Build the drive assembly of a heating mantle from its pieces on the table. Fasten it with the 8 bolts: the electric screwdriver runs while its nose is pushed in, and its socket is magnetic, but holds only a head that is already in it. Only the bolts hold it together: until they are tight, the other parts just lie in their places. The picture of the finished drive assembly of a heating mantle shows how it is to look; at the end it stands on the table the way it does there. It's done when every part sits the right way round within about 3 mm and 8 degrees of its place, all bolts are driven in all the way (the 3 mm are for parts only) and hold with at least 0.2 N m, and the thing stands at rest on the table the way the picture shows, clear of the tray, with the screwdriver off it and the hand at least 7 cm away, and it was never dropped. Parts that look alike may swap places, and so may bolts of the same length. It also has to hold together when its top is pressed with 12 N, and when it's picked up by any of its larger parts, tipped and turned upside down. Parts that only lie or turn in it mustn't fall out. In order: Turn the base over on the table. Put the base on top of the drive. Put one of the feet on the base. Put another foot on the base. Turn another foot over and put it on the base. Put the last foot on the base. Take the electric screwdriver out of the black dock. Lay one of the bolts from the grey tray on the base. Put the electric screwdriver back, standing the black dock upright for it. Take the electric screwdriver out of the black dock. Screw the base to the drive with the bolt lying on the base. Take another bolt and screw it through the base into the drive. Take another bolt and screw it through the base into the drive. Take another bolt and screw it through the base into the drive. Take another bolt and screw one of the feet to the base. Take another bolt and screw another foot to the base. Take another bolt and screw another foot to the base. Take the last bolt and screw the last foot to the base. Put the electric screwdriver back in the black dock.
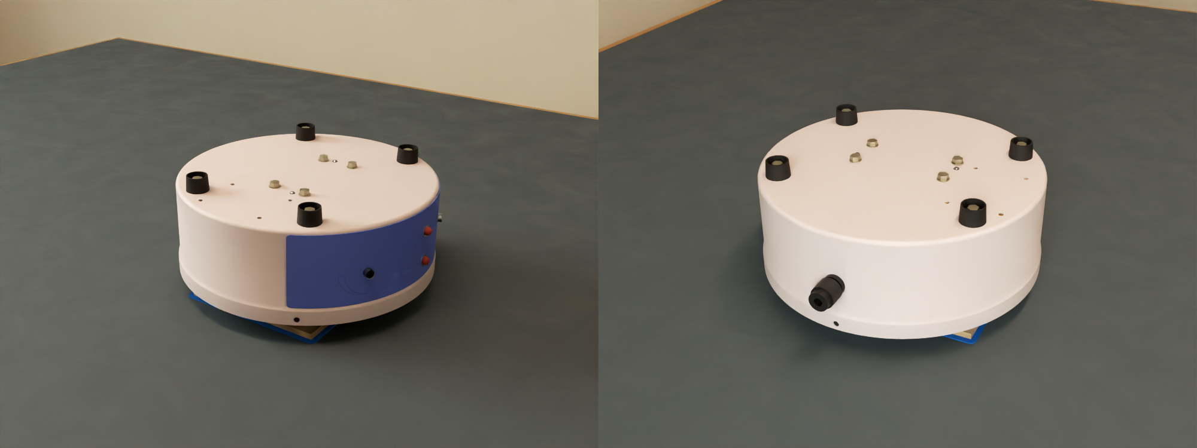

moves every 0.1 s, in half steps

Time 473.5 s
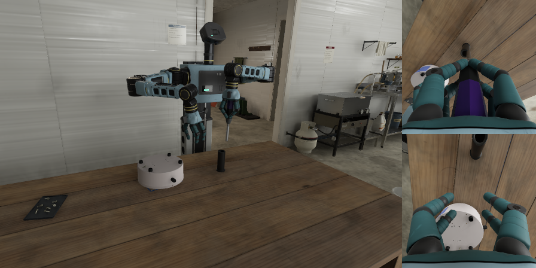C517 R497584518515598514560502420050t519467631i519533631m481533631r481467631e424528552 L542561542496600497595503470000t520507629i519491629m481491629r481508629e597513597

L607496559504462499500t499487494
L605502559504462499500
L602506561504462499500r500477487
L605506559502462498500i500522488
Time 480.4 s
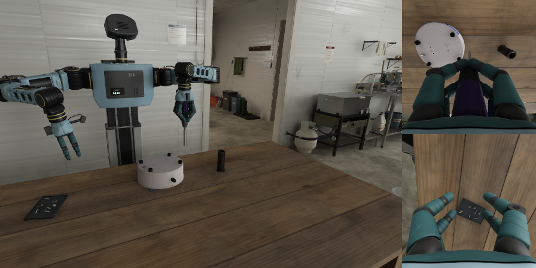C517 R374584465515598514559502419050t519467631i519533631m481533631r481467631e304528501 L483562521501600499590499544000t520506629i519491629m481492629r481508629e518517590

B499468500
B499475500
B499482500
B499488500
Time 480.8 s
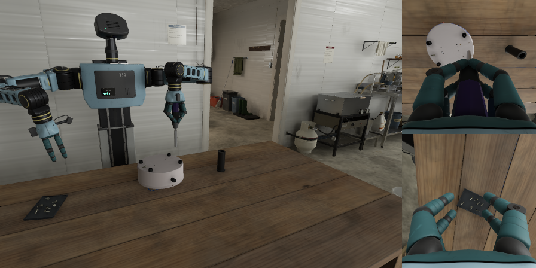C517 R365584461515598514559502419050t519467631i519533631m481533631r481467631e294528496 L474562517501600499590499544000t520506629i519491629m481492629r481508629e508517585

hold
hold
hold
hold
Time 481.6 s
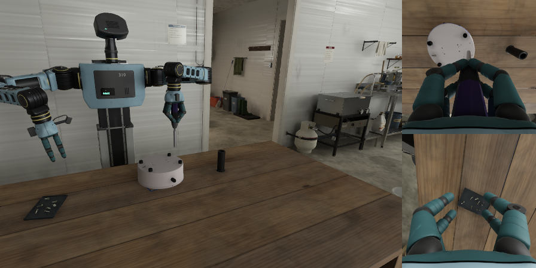C517 R365583461515598514559502419050t519467631i519533631m481533631r481467631e293528496 L474562517501600499590500544000t520506629i519491629m481492629r481508629e507517585

hold
hold
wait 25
Rt500498501i500502500m500502501r500498500
Rt500490502i500510502m500510502r500490502
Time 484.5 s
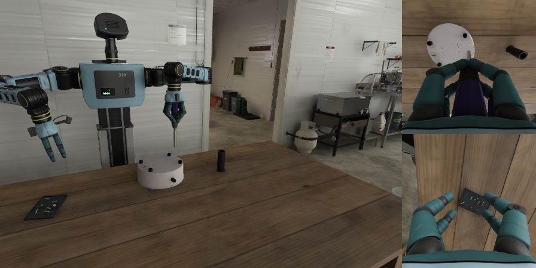C517 R365583461515598514559502419053t519465631i519534631m481534631r481466631e293528496 L474562517501600499590500544000t520506629i519491629m481492629r481508629e507517585

Rt500481502i500521502m500522502r500478502
Rt500474500i500525501m500528500r500472500
Rt500477498i500525498m500524498r500475498
Rm500515498
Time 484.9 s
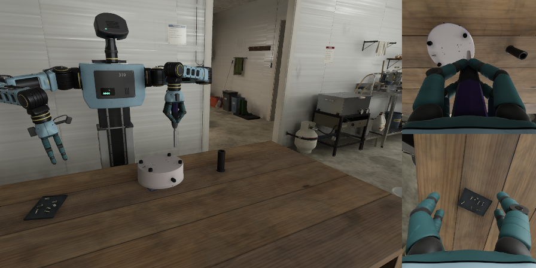C517 R365583461515598514559502419107t519438632i519560633m481561632r481439632e293528496 L474562517501600499590500544000t520506629i519491629m481492629r481508629e507517585

Ri500509498
hold
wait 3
Rt500504500i500496500m500496500r500504500
R513502509t500506502i500491503m500491503r500509503
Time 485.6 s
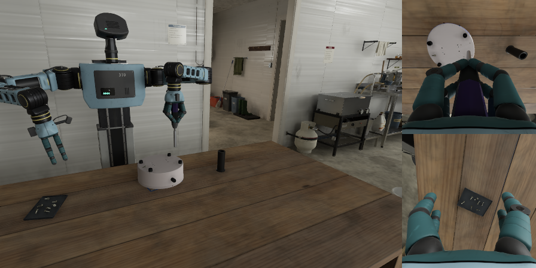C517 R365583462515598514559502419112t519437631i519564631m481564631r481436632e293528496 L474562517501600499590500544000t520506629i519491629m481492629r481508629e507517585

R529506516t500514504i500479505m500479505r500521505
R556514525t500521504i500468504m500468504r500533504
R577520533t500521502i500467501m500467501r500533501
R597524537t500516500i500474499m500474499r500526499
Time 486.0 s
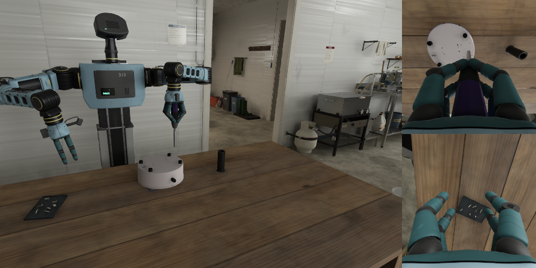C517 R375586466515598514559502419058t519459635i519533636m481532636r481468636e298530493 L474562517501600499590500544000t520506629i519491629m481492629r481508629e507517585

R606526539t500511498i500483496m500483496r500517496
R610524542500498498500t500511496i500487494m500487494r500513494
R610524544t500514495i500486492m500487492r500513492
R610522544t500513494i500488492m500488492r500512492
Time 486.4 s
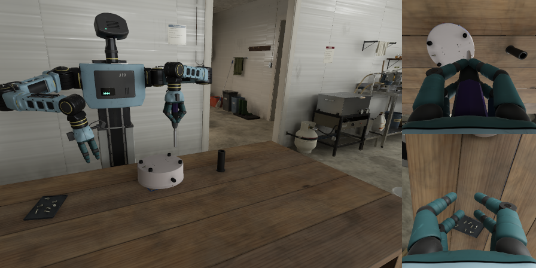C517 R395591473515598514560503420025t519474631i519515629m481515629r481485629e312535487 L474562517501600499590500544000t520506629i519491629m481492629r481508629e507517585

R608522541t500508496i500493495m500493495r500507495
R604522541t500503497r500503498
R598526541t500500498i500501499m500501499r500499499
R590530540498498498500t500500498i500501499m500501499r500499499
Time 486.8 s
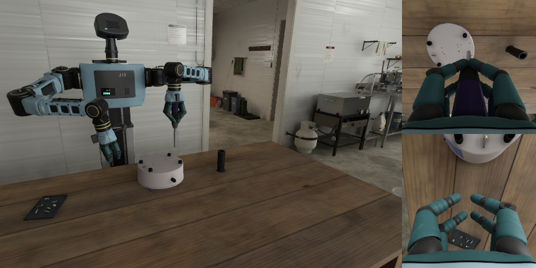C517 R414596480514598515560503420015t519479627i519511625m481511625r481489626e329539484 L474562517501600499590500544000t520506629i519491629m481492629r481508629e507517585

R586532539t500499498i500502499m500502498r500499498
R583534535t500500498i500501498m500501498
R579534534t500502497i500498496m500498496r500502496
R576534529i500497496m500497496r500503496
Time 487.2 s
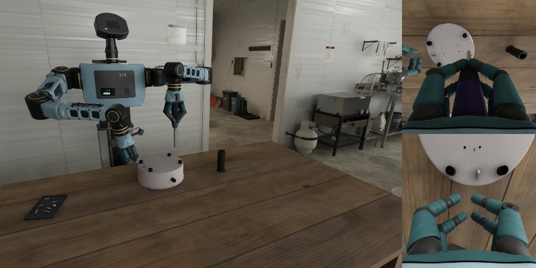C517 R429602486514598515561503421014t519480624i519510623m481510622r481490623e344542486 L474562517501600499590500544000t520506629i519491629m481492629r481508629e507517585

R568532526t500501497i500499496m500499496r500500496
R548532517t500510482i500492474m500492474r500508474
R524532511t500513476i500491474m500491474r500509474
R507522505t500502491i500506493m500506493r500494493
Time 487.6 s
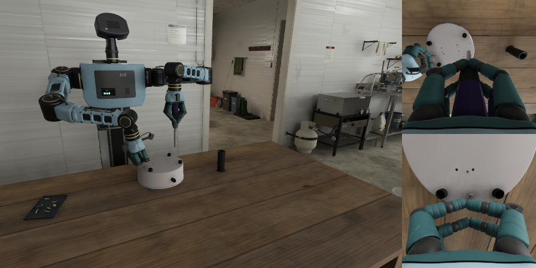C517 R437608489515598514561503420000t519491605i519503602m481506604r481494604e354544489 L474562517501600499590500544000t520506629i519491629m481492629r481508629e507517585

R500510502i500511504m500508502
Rt500496504m500508506r500492505
R496500499498500500500
hold
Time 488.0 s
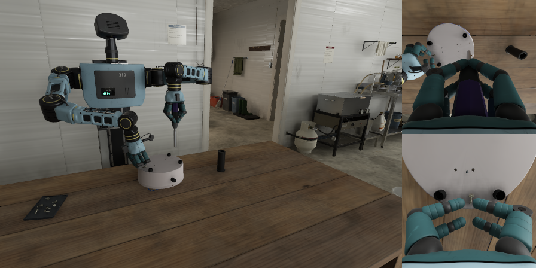C517 R437609489515598514561502420011t519486609i519513608m481514609r481486609e354545490 L474562517501600499590500544000t520506629i519491629m481492629r481508629e507517585

R498498502
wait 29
R496500501
R494508499500506500500m500499500r500501500
R494518497500512500500
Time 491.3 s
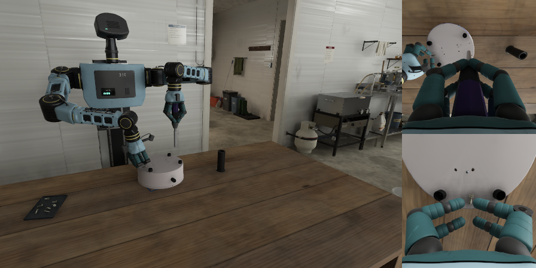C517 R437609489515598513560502420011t519486609i519514609m481514609r481486609e354545490 L474562517501600499590500544000t520506629i519491629m481492629r481508629e507517585

R495524495500514500500
R494524497500512498500
R496516499
R496508501
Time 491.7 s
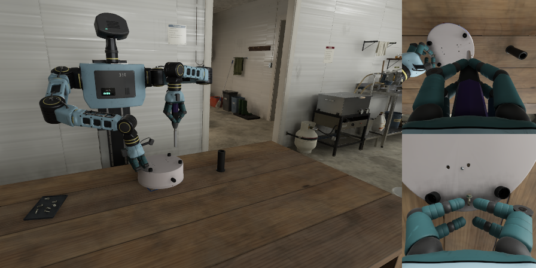C517 R437613488516598513554502416011t519486609i519514609m481513609r481487609e354547490 L474562517501600499590500544000t520506629i519491629m481492629r481508629e507517585

hold
Rt500503500i500497500m500496500r500503500
Rt500504501i500496501m500495500r500505501
R498500500t500504501i500496501m500495500r500505500
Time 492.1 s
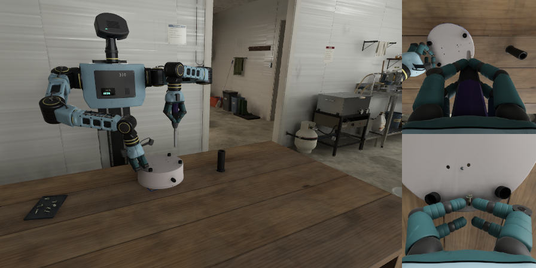C517 R437613488517598512554502416008t519488608i519512608m481512609r481488609e354547490 L474562517501600499590500544000t520506629i519491629m481492629r481508629e507517585

Rt500504501i500496501m500495500r500505500
Rt500505501i500496501m500495500r500505500
Rt500505500i500495500r500504500
Rt500501500i500499500m500498499r500502499
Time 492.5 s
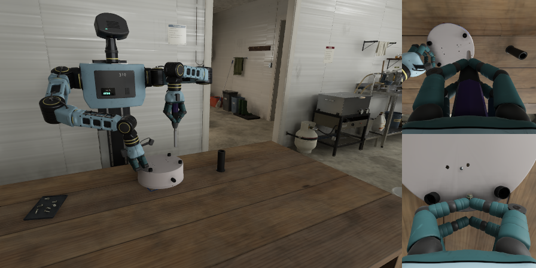C517 R437613488517598512554502416000t519494609i519507609m481506610r481493610e354547490 L474562517501600499590500544000t520506629i519491629m481492629r481508629e507517585

R496500501t500501498i500497497m500496496r500504496
hold
Rt500503499i500496498m500495497r500505497
Rt500502499m500495497e507486495
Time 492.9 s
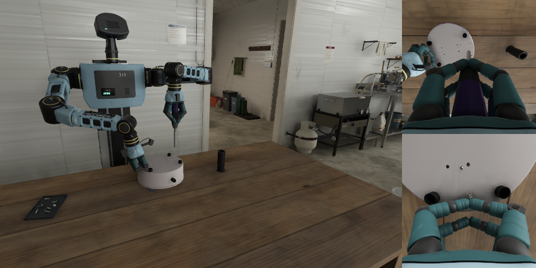C517 R437613488517598512554502416000t519495608i519506607m481506609r481494609e354547490 L474562517501600499590500544000t520506629i519491629m481492629r481508629e507517585

hold
Rr500505497
Rt500502499i500496498m500494496r500506496
Rt500503498i500495497m500493495
Rr500507495
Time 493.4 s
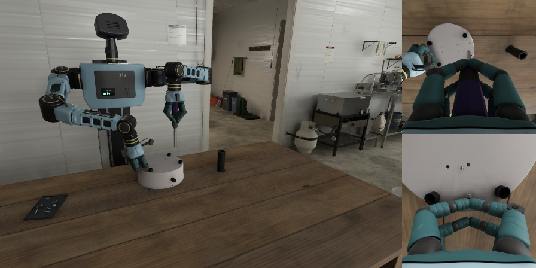C517 R437613488517598512554502416000t519495608i519506608m481505609r481494609e354545489 L474562517501600499590500544000t520506629i519491629m481492629r481508629e507517585

Ri500494496m500492494
Rt500504497r500508494
Ri500493495m500491493r500509493
Rt500505497i500492495
Ri500492494m500490492r500510492
Rt500505496i500491493
R498496502t500506496m500489492r500511492
R496490501i500490492m500489491r500511491
R496484501t500506495r500512491
R496480501t500507495i500489491m500488490r500512490
R496484501t500507494i500488490m500487489
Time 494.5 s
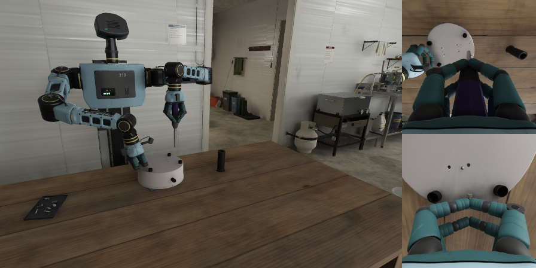C517 R436611488517598512554501416000t519495608i519506608m481505609r481495609e353544489 L474562517501600499590500544000t520506629i519491629m481492629r481508629e507517585

R498490502r500513489
Ri500487489m500486488r500513488
Rt500508494r500514488
Rt500508493i500486488m500486487r500514487
Rt500509493m500485487r500515487
R498498502500500498500t500509492i500485487m500485486r500515486 L496496501498500502500
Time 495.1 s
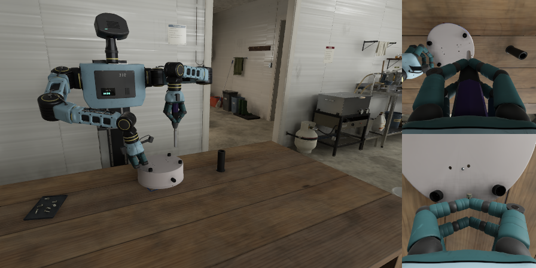C517 R436610488517598512554502416000t519495608i519506608m481505609r481495609e353544489 L474562517501600499590500544000t520506629i519491629m481492629r481508629e507517585

R501490506508498489500 L494494499492498511500
R504482509517496477500 L491494496484498521500
R509478514528496463500 L487492495477498532500
R515478519534494454500 L485492495474498538500
